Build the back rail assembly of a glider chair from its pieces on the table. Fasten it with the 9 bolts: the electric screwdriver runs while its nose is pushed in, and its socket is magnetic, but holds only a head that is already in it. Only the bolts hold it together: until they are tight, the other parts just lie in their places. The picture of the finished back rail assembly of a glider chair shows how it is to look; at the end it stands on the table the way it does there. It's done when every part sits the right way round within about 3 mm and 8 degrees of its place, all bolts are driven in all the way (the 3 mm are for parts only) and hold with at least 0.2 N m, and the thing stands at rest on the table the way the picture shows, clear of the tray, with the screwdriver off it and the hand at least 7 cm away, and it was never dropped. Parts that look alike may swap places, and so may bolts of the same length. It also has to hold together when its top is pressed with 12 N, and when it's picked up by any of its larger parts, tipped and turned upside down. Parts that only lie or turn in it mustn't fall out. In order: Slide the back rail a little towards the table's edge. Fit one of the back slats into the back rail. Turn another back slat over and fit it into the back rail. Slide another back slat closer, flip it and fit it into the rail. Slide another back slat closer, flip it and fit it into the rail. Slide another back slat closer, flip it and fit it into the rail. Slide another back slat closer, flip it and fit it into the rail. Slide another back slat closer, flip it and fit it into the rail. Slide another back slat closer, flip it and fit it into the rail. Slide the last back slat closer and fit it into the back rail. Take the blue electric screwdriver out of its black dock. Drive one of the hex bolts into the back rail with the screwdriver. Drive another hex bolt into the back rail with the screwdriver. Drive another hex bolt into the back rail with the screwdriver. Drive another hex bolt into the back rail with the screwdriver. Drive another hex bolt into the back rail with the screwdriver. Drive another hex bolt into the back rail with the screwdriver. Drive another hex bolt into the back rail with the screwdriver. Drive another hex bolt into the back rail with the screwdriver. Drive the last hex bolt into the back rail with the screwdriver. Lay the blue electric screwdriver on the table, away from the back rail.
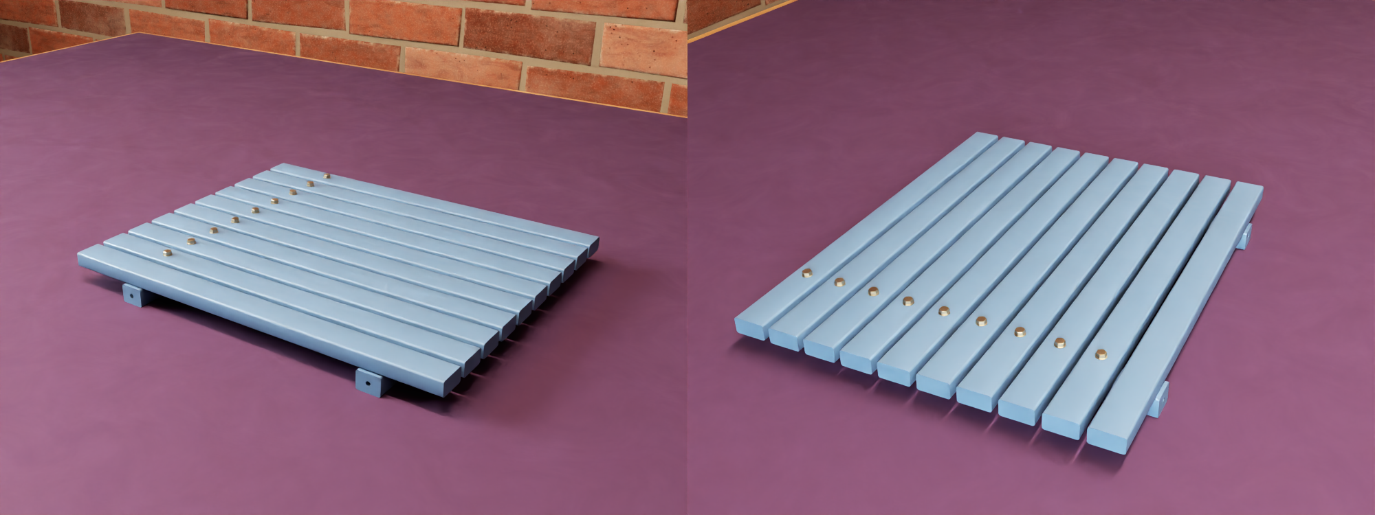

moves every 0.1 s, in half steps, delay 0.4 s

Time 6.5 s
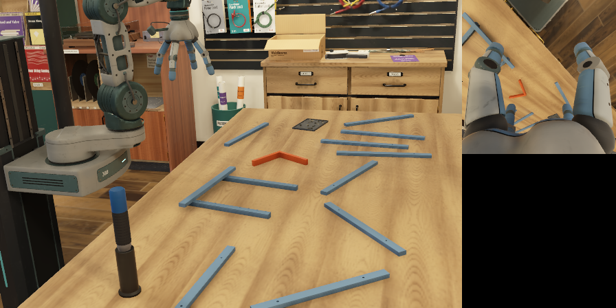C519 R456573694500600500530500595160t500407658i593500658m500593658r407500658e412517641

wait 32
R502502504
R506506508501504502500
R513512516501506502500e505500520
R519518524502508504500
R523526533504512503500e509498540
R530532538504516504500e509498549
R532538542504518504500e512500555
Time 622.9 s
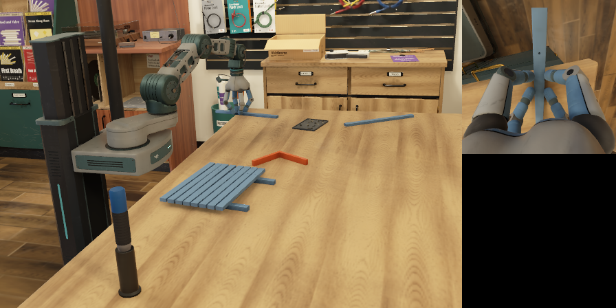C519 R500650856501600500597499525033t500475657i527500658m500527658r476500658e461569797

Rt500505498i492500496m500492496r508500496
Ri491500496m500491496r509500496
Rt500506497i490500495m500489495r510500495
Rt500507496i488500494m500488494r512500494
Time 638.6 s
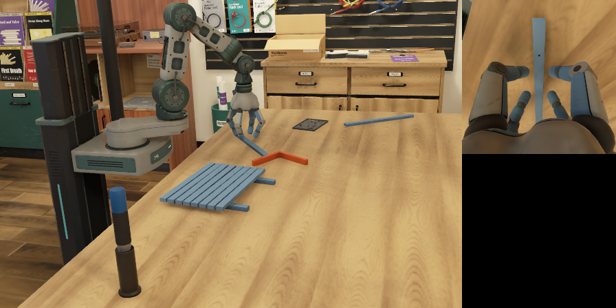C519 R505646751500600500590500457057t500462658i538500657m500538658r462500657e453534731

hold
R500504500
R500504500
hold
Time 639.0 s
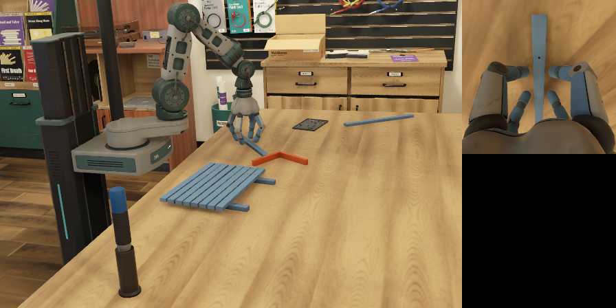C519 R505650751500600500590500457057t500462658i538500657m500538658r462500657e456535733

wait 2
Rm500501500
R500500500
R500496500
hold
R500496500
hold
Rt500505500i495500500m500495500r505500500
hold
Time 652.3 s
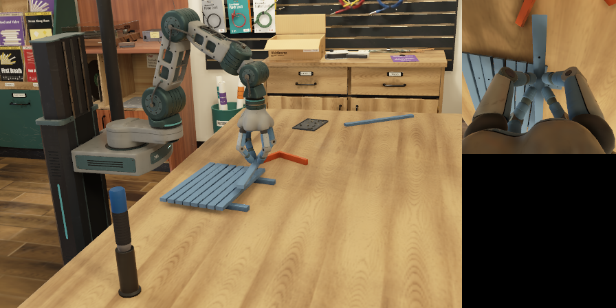C519 R512638655499600500547500412021t500480656i521500655m500520656r480500655e458537688

R503506470500506500500
R502510479497504499500
R501512489497502499500
R499512496
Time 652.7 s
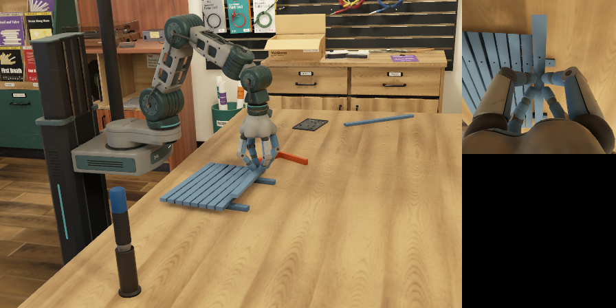C519 R512638639500600500537500407021t500480656i521500655m500520656r480500655e461541678

R499508498
R502506499
hold
hold
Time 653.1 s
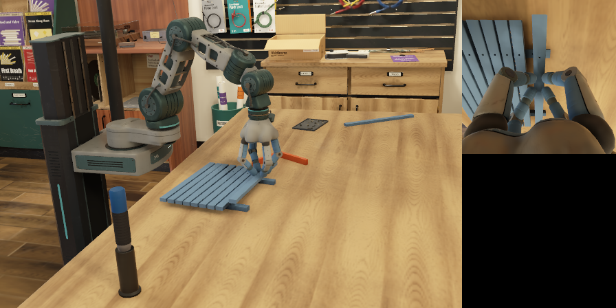C519 R513640634500600499534500406021t500480656i521500655m500520656r480500655e463543675

hold
hold
hold
hold
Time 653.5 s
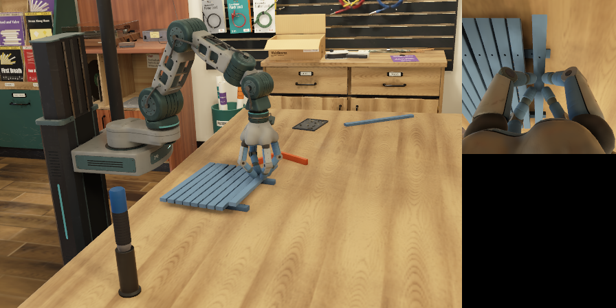C519 R513641633500600499534499406021t500480656i521500655m500520656r480500655e463543674

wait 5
R498500501501500502500
R496500501503500503500
R494502502506500505500
R494502500506500505500
R492502502506500506500
R492502502506500506500
R494502502506500505500
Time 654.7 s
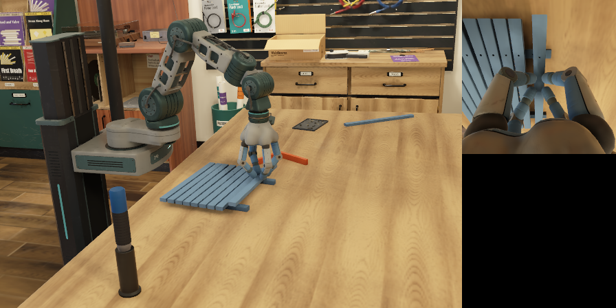C519 R513641634499600500534501406021t500480656i521500655m500520656r480500655e463544674

R494502502504500505500
R494502502503500503500
R498504501
R497506499501500502500
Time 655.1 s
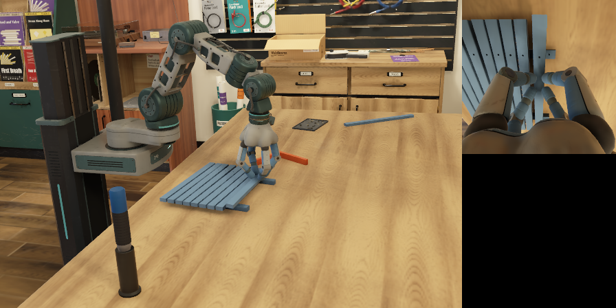C519 R511642634495600505534506406021t500480656i521500655m500520656r480500655e464545672

R498506501
hold
hold
R500500500
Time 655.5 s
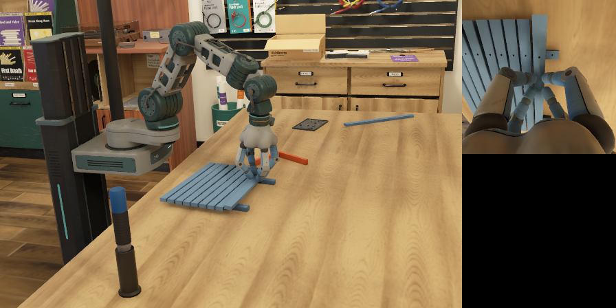C519 R510643635493599507534509406021t500480656i521500655m500520656r480500655e465546671

hold
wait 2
R502500499t500506497i490500495m500489495r510500495
Rt500505498i492500496m500491496r508500496
R502502499t500504499i493500497m500493497r506500497
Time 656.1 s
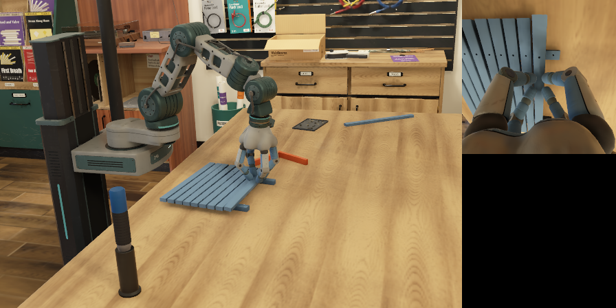C519 R510644635492599507534510406021t500480656i521500655m500520656r480500655e466546671

R500504500t500503499i495500498m500494497r505500498
Rm500495498
Rt500502499i496500498r504500498
Rm500496498
Rr503500498
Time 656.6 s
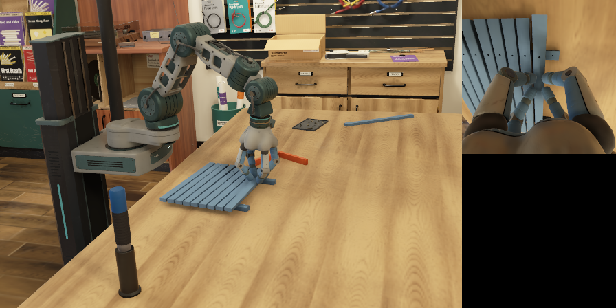C519 R510644635492599507534510406021t500480656i521500655m500521656r480500655e466546671

hold
Ri497500499r503500499
hold
hold
Rm500497499
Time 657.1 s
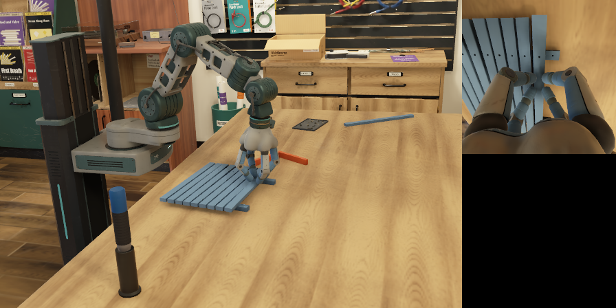C519 R510644635492599507534510406022t500480656i521500655m500521656r480500655e466546671

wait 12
R497500499
hold
hold
hold
hold
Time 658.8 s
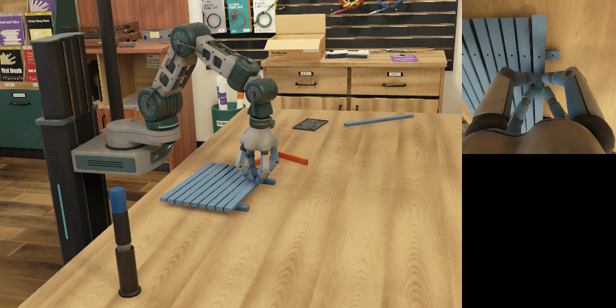C519 R510644635492599507534510406022t500480656i521500656m500521656r480500656e466546671

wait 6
Rt500501500i498500499m500498499r502500499
Rt500499500i500500499m500499500r500500499
Ri501500500m500501500r499500500
Ri502500501r498500501
Rt500499500m500502500
Rt500497501i503500501m500503501r496500501
Rt500494501i506500501m500506501r494500501
Rt500493501i507500501m500507501r493500501
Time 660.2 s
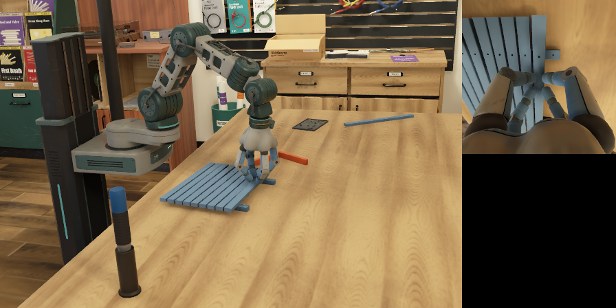C519 R510644634492599507534510406022t500479656i521500655m500521656r479500655e466546671

Rt500494501m500506501
hold
Rt500497500i503500500m500504500r497500500
Rm500503500
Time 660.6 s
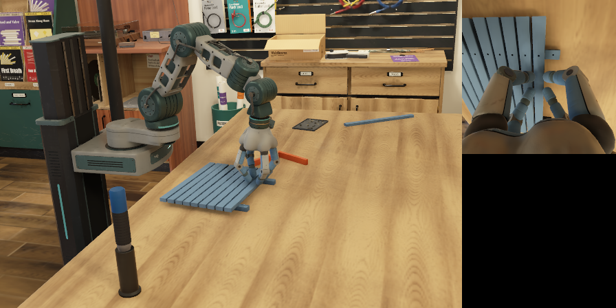C519 R510644634492599507534510406031t500475657i525500657m500525657r475500657e466546671

R500498500t500497500i503500500m500503500r497500500
R500494500
R500492500t500498500i502500500m500502500r497500500
R500488500r498500500
R498482501t500498500i502500500m500502500r498500500
R498476501499500498500
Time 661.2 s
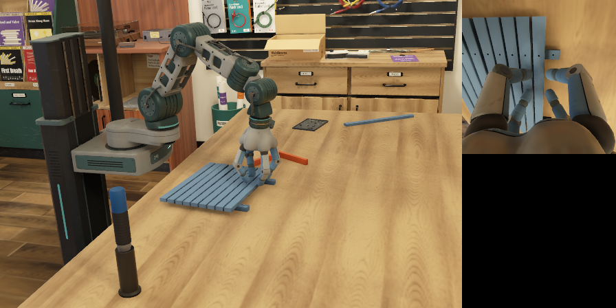C519 R510644634492599507534510406043t500469657i531500657m500531657r469500657e466546671

R496472501497500497500t500497500i503500500m500503500r498500500
R494468500496500495500r498500500
R494462500494500494500t500497500i503500500m500503500r497500500
R492458500494500494500
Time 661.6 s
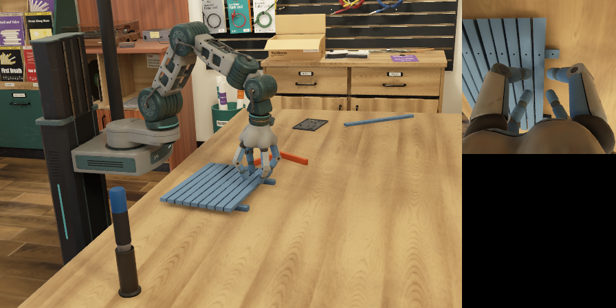C519 R510642634492599507534510406047t500467657i533500657m500533657r466500657e465546671

R494460502494500494500t500498500i503500500m500503500r497500500
R494466500494500495500i502500500m500502500
R496472499497500497500
R498484501
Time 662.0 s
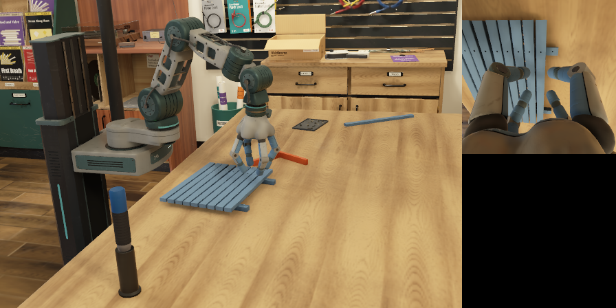C519 R509635634496600504534505406053t500464657i536500657m500536657r464500657e461542675

hold
R500500500500500500500
hold
hold
